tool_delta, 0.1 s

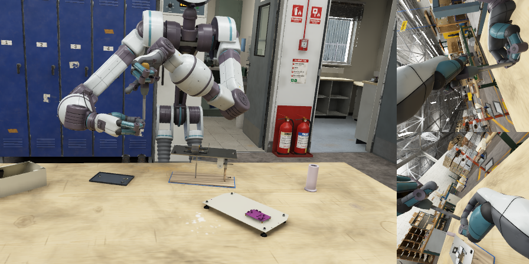R -171 281 1216, 94 2 34, 34 14 -93, 0, tips 24 49 133, 28 65 136, 9 54 86. L -134 131 1164, 49 40 -78, 82 10 56, 0, tips 84 -118 98, 31 -45 89, 8 -47 77. Base. Camera 532, 2 24 97, 100 -6 0

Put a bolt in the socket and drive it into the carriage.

R501501501t501504498i500497499m500500500 L500500500t499500501i500500495m500497496 B500500500
